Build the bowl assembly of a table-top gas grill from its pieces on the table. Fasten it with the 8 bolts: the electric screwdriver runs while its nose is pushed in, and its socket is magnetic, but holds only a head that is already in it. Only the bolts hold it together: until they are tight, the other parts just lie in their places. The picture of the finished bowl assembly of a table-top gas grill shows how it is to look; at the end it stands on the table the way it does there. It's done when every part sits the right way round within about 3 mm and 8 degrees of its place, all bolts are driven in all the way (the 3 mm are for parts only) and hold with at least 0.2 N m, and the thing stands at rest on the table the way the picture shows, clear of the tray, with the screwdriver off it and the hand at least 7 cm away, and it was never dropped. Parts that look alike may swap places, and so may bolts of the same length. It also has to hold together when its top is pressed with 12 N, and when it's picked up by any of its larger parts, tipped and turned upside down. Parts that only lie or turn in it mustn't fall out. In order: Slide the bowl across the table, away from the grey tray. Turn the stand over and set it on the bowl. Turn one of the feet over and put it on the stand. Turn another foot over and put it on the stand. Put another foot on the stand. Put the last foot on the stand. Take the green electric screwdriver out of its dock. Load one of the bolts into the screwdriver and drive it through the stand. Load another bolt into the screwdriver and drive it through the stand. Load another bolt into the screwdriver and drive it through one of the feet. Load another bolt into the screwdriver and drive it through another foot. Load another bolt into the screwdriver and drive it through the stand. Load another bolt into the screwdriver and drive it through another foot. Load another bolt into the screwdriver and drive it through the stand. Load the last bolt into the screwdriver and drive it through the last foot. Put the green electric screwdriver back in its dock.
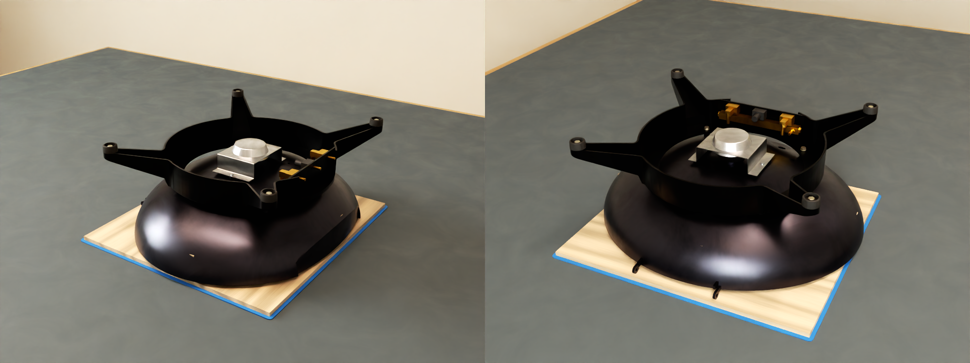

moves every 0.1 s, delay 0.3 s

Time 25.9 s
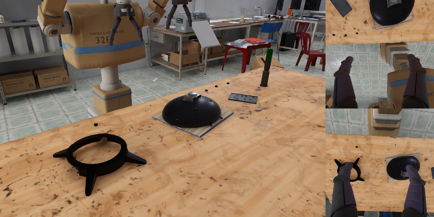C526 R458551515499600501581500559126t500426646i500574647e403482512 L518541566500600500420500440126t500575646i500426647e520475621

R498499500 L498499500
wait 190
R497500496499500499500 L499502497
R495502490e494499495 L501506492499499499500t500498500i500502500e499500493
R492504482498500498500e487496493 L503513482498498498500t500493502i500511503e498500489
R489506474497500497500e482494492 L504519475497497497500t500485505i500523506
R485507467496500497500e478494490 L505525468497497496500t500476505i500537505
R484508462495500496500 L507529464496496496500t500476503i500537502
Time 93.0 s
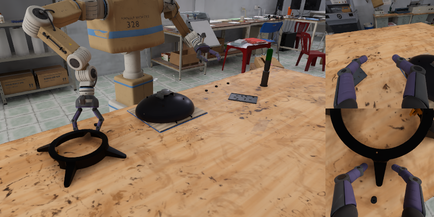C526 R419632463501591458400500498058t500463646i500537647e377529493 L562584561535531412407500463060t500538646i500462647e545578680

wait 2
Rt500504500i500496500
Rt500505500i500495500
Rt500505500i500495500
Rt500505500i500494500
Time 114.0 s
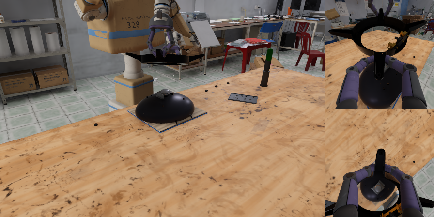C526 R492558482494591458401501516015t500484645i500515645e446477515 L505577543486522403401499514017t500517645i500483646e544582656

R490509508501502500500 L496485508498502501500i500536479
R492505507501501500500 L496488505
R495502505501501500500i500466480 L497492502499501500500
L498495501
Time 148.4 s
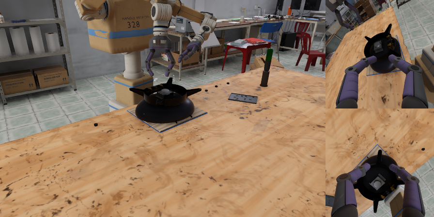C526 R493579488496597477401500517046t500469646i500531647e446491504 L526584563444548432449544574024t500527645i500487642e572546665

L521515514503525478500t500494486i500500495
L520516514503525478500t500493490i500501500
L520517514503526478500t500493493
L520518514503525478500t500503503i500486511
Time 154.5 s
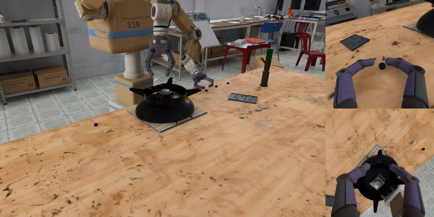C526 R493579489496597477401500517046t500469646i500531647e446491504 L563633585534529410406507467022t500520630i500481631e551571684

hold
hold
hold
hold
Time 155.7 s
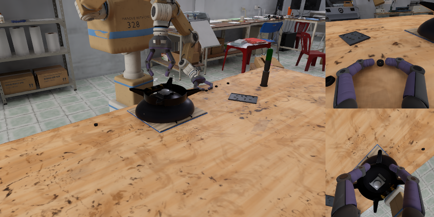C526 R493579489496597477401500517046t500469646i500531647e446491504 L563636585536524410407499463022t500520630i500481631e546577682

L499502500
L499498500
hold
hold
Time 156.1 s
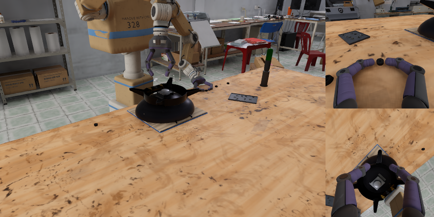C526 R493579489496597477401500517046t500469646i500531647e446491504 L563637585535524410407499463022t500520630i500481631e546577681

hold
hold
hold
hold
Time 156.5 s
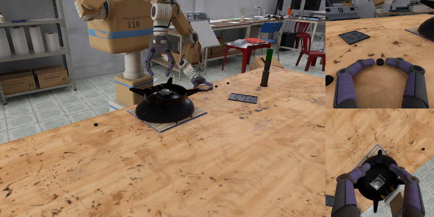C526 R493579489496597477401500517046t500469646i500531647e446491504 L563637585535524410407499463022t500520630i500481631e546577681

Lt500500499
hold
Lt500495500i500505500
hold
L499499500i500505500
Lt500497500i500505500
Lt500501499i500502499
Lt500500499i500502498
Lt500498499i500503498
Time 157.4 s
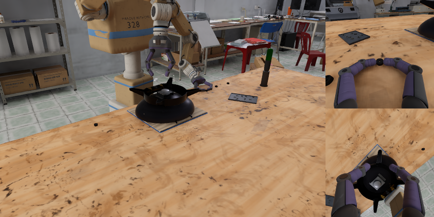C526 R493579489496597477401500517046t500469646i500531647e446491504 L563637585536524410407499463014t500516630i500485631e546577681

hold
hold
L499497500500501499500
L499494500502502496500
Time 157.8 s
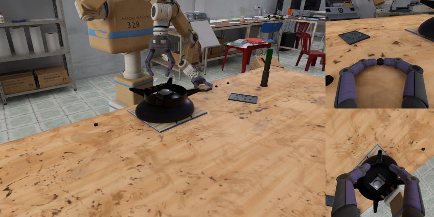C526 R493579488496597477402500517046t500469646i500531647e446491504 L563637585536524410407499463013t500516630i500486630e546577681

L499491500505503490500
L500487500511506480500
L500485500516510470500
L500486500519512465500
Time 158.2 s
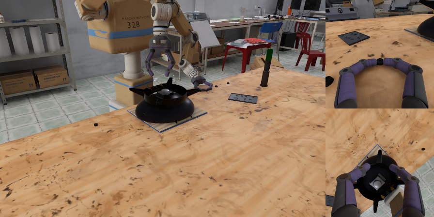C526 R493579489496597477401500517046t500469646i500531647e446491504 L563637585535525410407502464013t500515630i500486630e546577682

L499487500520513464500e517484499
L498488500521514464500
L499490500521515464500
L499492500520516464500
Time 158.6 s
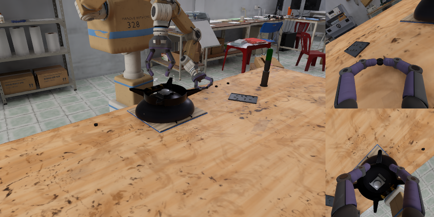C526 R493579489496597477401500517046t500469646i500531647e446491504 L563632585534530411411541479013t500515630i500486630e551572683

L499493499520517465500
L499494500520518465500
L499496500520519465500e512488494
L498498500519519466500
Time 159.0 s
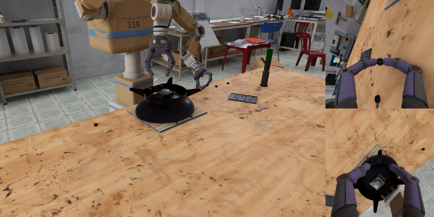C526 R493579489496597477401500517046t500469646i500531647e446491504 L563628585533538414443581513013t500515630i500486630e557566683

L498500499520520466500
L498503499520521467500
L499504499519522467500
L499506500519522468500
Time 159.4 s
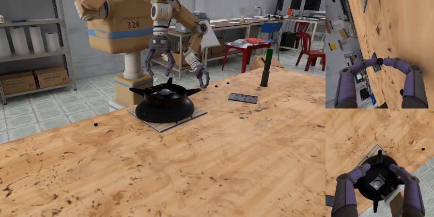C526 R493579489496597477401500517046t500469646i500531647e446491504 L563627585532545417494589545012t500515630i500486630e561562682

L499507500519523468500e507494488
L498508500519523468500
L499509500518524468500
L498510500518524470500
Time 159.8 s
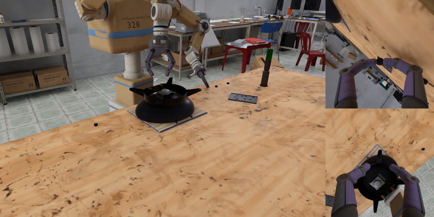C526 R493579489496597477401500517046t500469646i500531647e446491504 L563629585530552420541569560012t500515630i500486630e563559679

L499509500516522474500e506495487
L498507501510514484500
L499505501506508491500
L498504501
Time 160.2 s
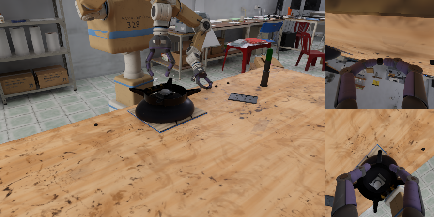C526 R493579488496597477401500517046t500469646i500531647e446491504 L563634585529558424582525551012t500515630i500486630e565558675

L499502500
hold
hold
hold
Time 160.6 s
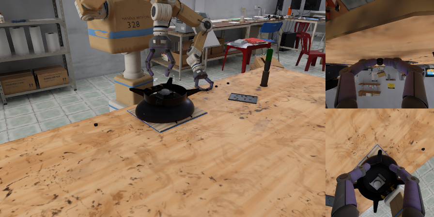C526 R493579489496597477401500517046t500469646i500531647e446491504 L563637585528562427593500536012t500515630i500486630e566557673

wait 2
Lt500499500i500502500
Lt500499500i500501500
Lt500502500i500498500
Lt500504500i500496500
Lt500505501i500495500
Lt500504501
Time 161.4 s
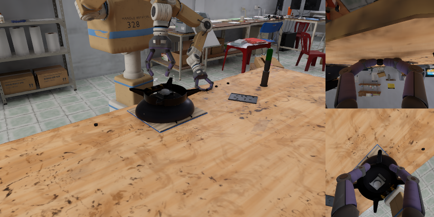C526 R493579489496597477401500517046t500469646i500531647e446491504 L563637585528562427593500536012t500515629i500486630e566557672

Lt500504501
Li500497501
hold
Lt500502501
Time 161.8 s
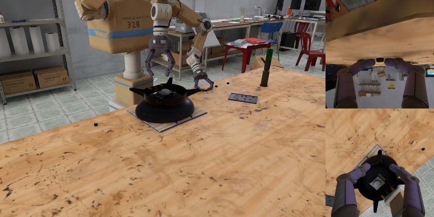C526 R493579488496597477401500517046t500469646i500531647e446491504 L563637584528562427593500536019t500518629i500483630e566557672

Lt500502501
hold
Li500498501
hold
hold
Li500498501
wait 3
L499498501
L499494501t500501501i500497501
L499487500503500501500i500498501
L498479499507500503500t500499500
L497473498512500505500t500498499i500503499e517467494
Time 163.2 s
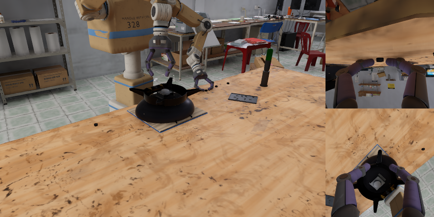C526 R493579488496597477401500517046t500469646i500531647e446491504 L563637585528562427593500536025t500521630i500480631e566557672

L497471498517500507500t500496498i500506497
L498471499520501508500t500494498i500509496
L500475501524500509500t500500501i500499501e516456455
L502481502528500510500
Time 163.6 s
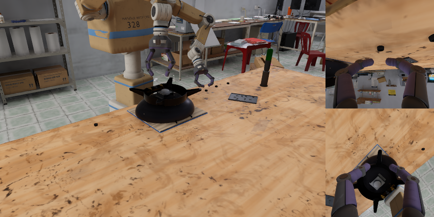C526 R493579489496597477402500517046t500469646i500531647e446491504 L562629584525572435593501536023t500520630i500480631e570550673

L503490502530499510500
L502498501530499511500
L500506501527499510500
L499509501523499508500
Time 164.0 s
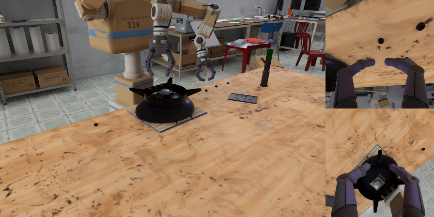C526 R493579488496597477401500517046t500469646i500531647e446491504 L562621585514591461594501535021t500519630i500482630e576534659

L498510501517499506500
L498507500510499504500
L498503500505500502500
L499500500502500500500
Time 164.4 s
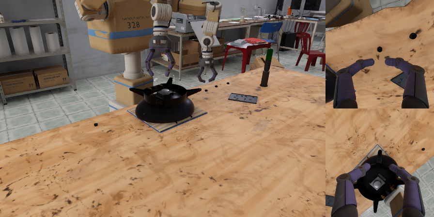C526 R493579488496597477401500517046t500469646i500531647e445491504 L562625586502600493593500536022t500519630i500481631e573529638

hold
hold
hold
hold
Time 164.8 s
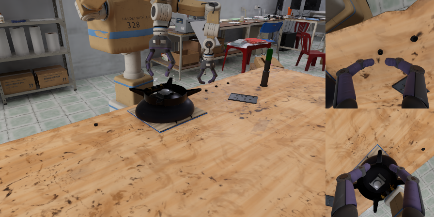C526 R493579488496597477401500517046t500469646i500531647e445491504 L562627586500600500593500537022t500519630i500481631e571530631

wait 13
L499501501
L499505501
L499512501
L499517501
L499519502
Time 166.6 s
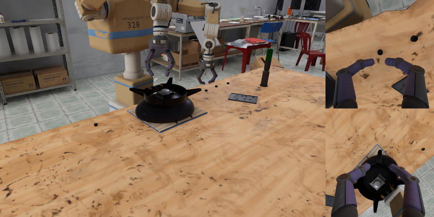C526 R493579488496597477401500517046t500469646i500531647e445491504 L562627586500600500593500537022t500519630i500481631e570530631

L499517501
L499512501
L499507501
hold
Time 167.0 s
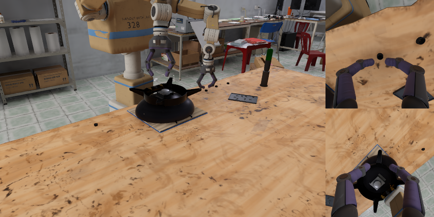C526 R493579488496597477401500517046t500469646i500531647e445491504 L562635586500600501593500537022t500519630i500481631e569534630

L500500501
hold
hold
hold
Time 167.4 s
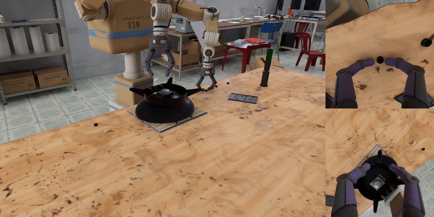C526 R493579488496597477401500517046t500469646i500531647e445491504 L562638586500600500593500537022t500519630i500481631e568537630

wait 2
L499500500
L499501500
L499501501
L499501501
L498502501
L499498501
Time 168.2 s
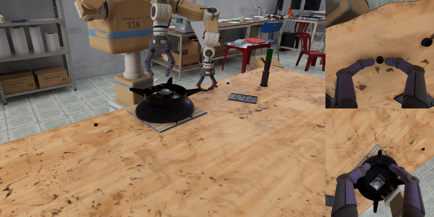C526 R493579488496597477401500517046t500469646i500531647e445491504 L562638586500600500593500537022t500519630i500481631e568537630

L499498501
hold
hold
hold
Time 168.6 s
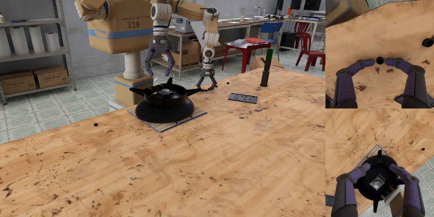C526 R493579488496597477401500517046t500469646i500531647e445491504 L562639586500600500593500537022t500520630i500481630e568537630

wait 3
L498499500
L498500501t500495500i500505500
hold
Lt500496500i500505500
Lt500497500i500505500
